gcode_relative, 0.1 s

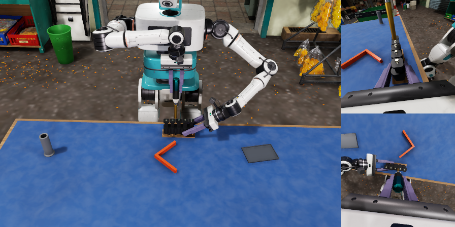R 375 39 270, 0 1 -100, 3 -100 -1, 30. L 374 90 28, 2 -84 -55, -100 -3 0, 41. Base. Camera 1529 54 1082, -77 -2 -64, -4 100 1

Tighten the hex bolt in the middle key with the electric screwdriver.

T1 G91 G1 X0.0 Y0.0 Z0.0 A0.0 B0.0 C0.0 S0.4
T2 G91 G1 X0.0 Y0.0 Z0.0 A0.0 B0.0 C0.0 S0.6
